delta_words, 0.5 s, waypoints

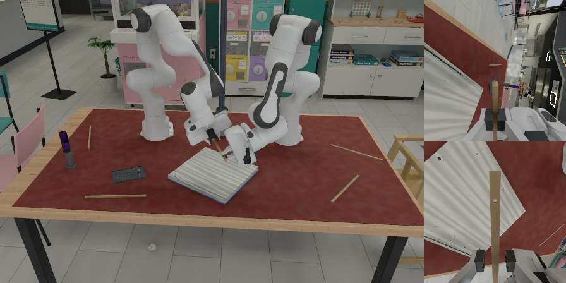R 8 786 1324, 37 92 10, 89 -38 25, 26. L 54 792 1211, -89 38 -26, -36 -93 -10, 5. Camera 973, 0 51 86, 100 0 0

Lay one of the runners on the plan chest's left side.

R right 0 tipaway 0 close 26 L right 0 close 4
